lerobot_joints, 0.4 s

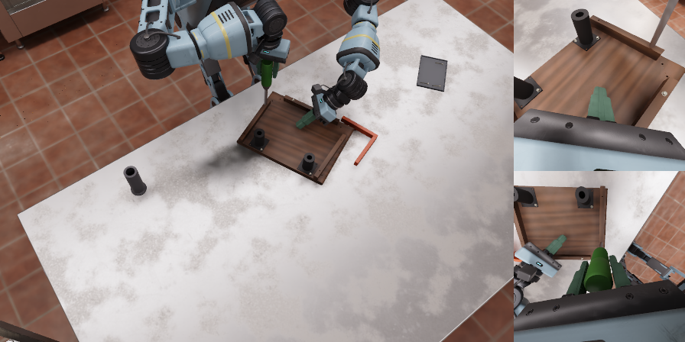R joints 124 40 -86 119 -82 94 -49, 424 -145 969, -1 0 -100, -79 -62 0, 36. L joints 99 7 -90 56 -58 59 -97, 543 -93 792, -24 -69 -69, -81 53 -25, 0. Torso joints 386. Base. Camera 1117 -696 1961, -39 29 -88, 59 81 1
{"right_j1.pos": 124.3, "right_j2.pos": 39.6, "right_j3.pos": -85.9, "right_j4.pos": 118.7, "right_j5.pos": -82.4, "right_j6.pos": 94.5, "right_j7.pos": -48.7, "right_grip.pos": 33, "left_j1.pos": 99.4, "left_j2.pos": 6.9, "left_j3.pos": -90.0, "left_j4.pos": 56.2, "left_j5.pos": -58.5, "left_j6.pos": 58.6, "left_j7.pos": -96.7, "left_grip.pos": 0, "t1.pos": 385.9, "forward.pos": 0.0, "left.pos": 0.0, "turn_left.pos": 0.0}

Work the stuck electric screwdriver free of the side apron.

{"right_j1.pos": 123.0, "right_j2.pos": 38.9, "right_j3.pos": -84.6, "right_j4.pos": 117.9, "right_j5.pos": -82.8, "right_j6.pos": 95.2, "right_j7.pos": -66.3, "right_grip.pos": 33, "left_j1.pos": 98.6, "left_j2.pos": 6.0, "left_j3.pos": -91.0, "left_j4.pos": 54.4, "left_j5.pos": -59.4, "left_j6.pos": 58.6, "left_j7.pos": -97.1, "left_grip.pos": 0, "t1.pos": 385.3, "forward.pos": 0.0, "left.pos": 0.0, "turn_left.pos": 0.0}
